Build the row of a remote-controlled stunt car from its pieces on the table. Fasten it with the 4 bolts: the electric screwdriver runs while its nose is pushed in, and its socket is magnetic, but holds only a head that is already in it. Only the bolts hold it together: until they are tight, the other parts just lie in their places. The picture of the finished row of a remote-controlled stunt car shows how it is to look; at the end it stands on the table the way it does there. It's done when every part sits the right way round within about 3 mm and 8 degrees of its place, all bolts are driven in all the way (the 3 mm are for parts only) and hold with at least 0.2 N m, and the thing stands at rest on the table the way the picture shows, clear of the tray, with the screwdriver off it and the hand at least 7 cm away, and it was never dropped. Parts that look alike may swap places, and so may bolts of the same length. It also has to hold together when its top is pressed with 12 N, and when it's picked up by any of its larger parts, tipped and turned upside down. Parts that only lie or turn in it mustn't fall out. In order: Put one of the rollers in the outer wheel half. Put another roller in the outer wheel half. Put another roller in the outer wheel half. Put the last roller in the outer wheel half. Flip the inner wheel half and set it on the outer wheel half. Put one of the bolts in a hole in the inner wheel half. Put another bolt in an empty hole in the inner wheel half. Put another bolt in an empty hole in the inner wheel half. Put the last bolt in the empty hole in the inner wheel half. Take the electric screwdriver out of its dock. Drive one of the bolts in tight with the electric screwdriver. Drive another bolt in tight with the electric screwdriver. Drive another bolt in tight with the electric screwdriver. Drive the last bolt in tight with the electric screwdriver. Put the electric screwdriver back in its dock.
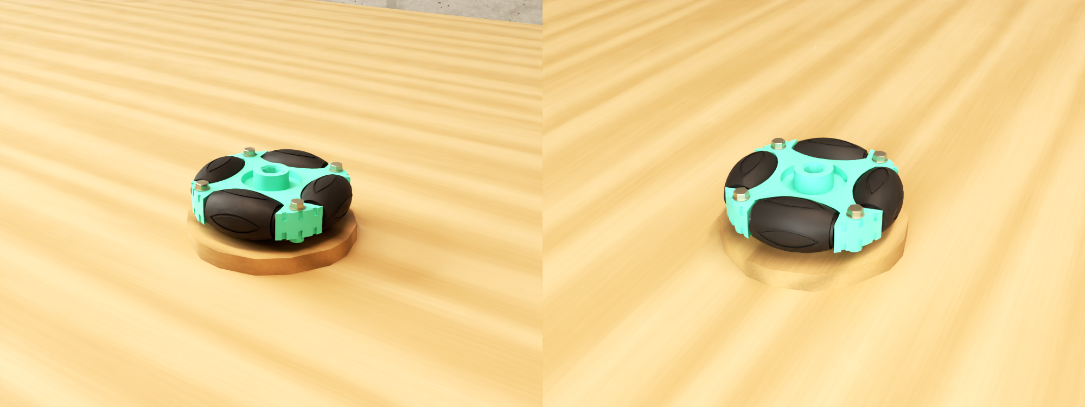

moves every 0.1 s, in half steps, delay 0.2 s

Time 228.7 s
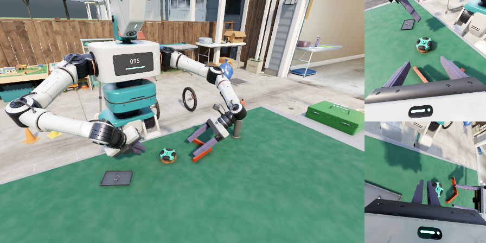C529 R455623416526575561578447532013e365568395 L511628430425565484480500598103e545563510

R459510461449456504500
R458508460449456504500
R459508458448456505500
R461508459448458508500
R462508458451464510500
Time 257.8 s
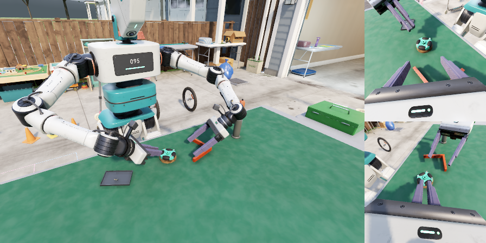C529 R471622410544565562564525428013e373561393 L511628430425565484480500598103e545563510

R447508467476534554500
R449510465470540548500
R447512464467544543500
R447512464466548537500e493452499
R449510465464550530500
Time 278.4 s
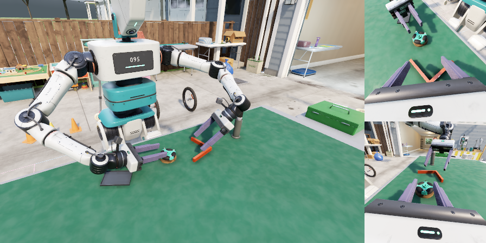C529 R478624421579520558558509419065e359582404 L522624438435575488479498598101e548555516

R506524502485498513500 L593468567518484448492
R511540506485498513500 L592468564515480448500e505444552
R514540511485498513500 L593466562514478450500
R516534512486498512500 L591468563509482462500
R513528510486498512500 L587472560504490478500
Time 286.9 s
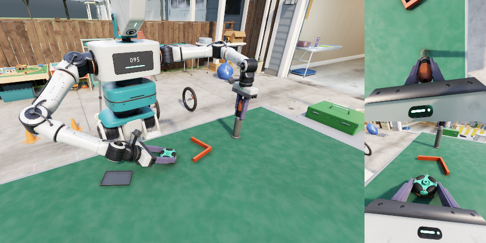C529 R485637426571547553559502420077e369577399 L576609473501600500455500589030e552535544

hold
hold
hold
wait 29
R500502500 L500488500e498488499
R500504500e502496497 L502468501
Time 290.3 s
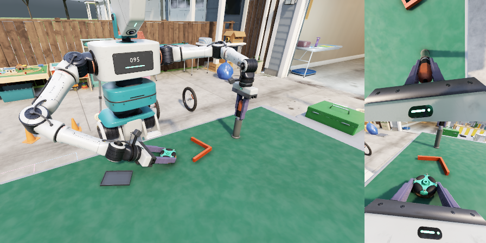C529 R485637426571547553559502420077e369577399 L576609473501600500455500589030e552535544

R500506500 L501444498
R500508500 L500432497
L500426497
L501426498
L498428499
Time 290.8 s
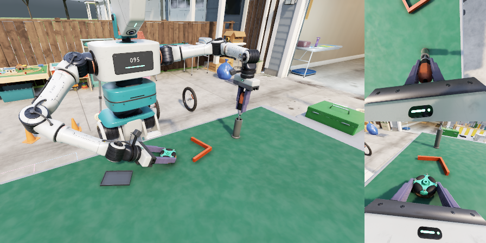C529 R485637426571546553559502420077e369577399 L576594473501600500455500589030e551530543

L496426499
L476438489
L451456472
L429476461e494478478
L417494454
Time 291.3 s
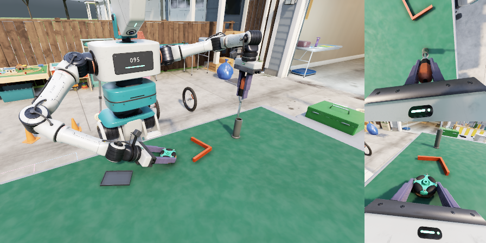C529 R485637426571546553559502420077e369577399 L572578471501600500455500589030e551525542

L413504453
L411510454
L411510454
L413512453e491486455
L413512453
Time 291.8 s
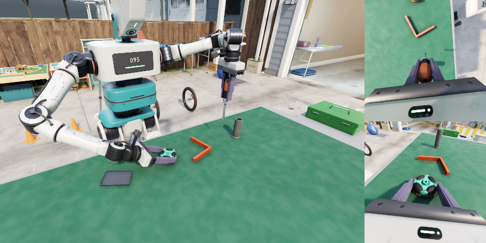C529 R485637426571546553559502420077e369577399 L549578459501600501455500589030e549521534

L411510451
L410510450
L410508450
L411510451e471486437
L413512453
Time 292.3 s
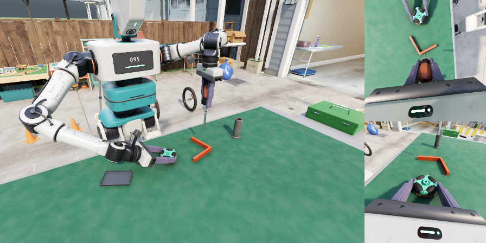C529 R485637426571546553559502420077e369577399 L524581445501600501455500589030e546518518

L413510453
L413510453
L413512453
L411514454
L413516455e447498438
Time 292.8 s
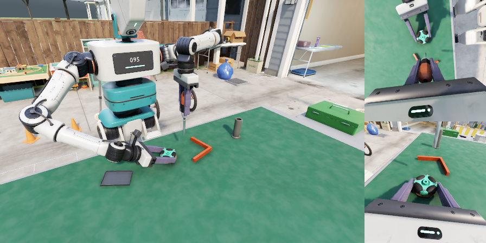C529 R485637426571546553559502420077e369577399 L497585431501600501455499589030e533516496

L417516454
L434526461
L460538477
L484542488
L498534493
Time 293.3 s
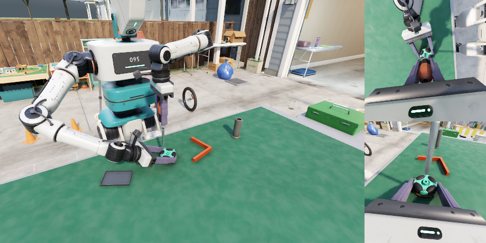C529 R485637426571546553559502420077e369577399 L477592421501600501455499589030e520519481

L500526497
L500518500
L500510500
hold
hold
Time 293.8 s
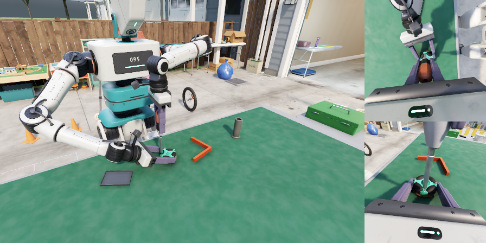C529 R485637426571546553559502420077e369577399 L477599420501600501455500589030e520522480

hold
hold
hold
hold
hold
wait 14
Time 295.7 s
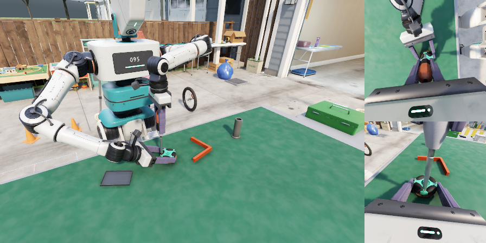C529 R485637426571546553559502420077e369577399 L477599420501600501455500589030e520522480

hold
hold
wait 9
L500502500
L502508501
L502510501
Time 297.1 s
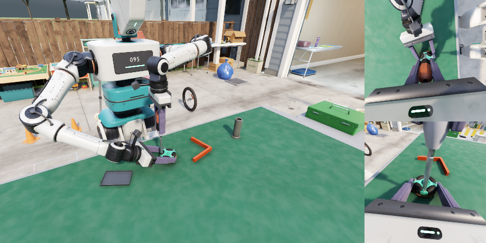C529 R485637426571546553559502420077e369577399 L477599420501600501455500589030e520522480

L501506498
L501502498
L500504500
L500506500
L500508500
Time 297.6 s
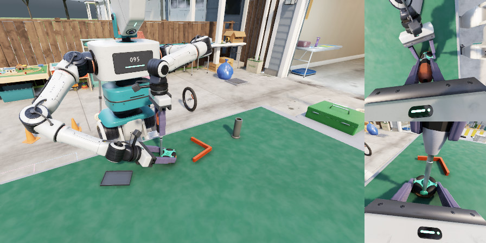C529 R485637426571546553559502420077e369577399 L477601420500600501455500589030e520523480

L500512500
L500514500
L500512500
hold
L500510500
